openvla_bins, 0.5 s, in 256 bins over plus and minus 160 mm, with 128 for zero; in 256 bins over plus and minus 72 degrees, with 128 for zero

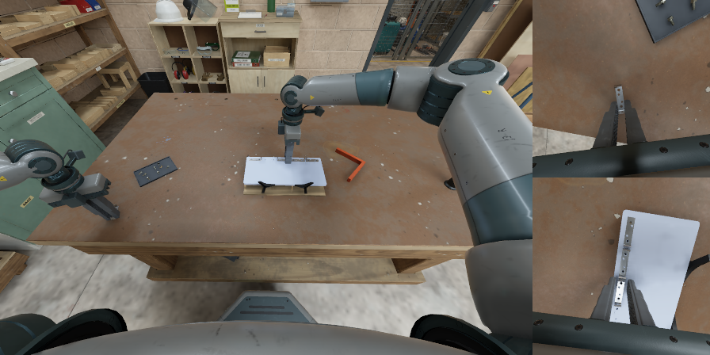R 86 -78 714, 1 64 77, -2 77 -64, 23. L -514 124 601, 0 64 77, 94 -26 22, 13. Base. Camera 557, 0 -64 -77

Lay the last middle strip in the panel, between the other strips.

138 111 107 128 127 128 124 141 108 113 128 126 125 20 128 128 128
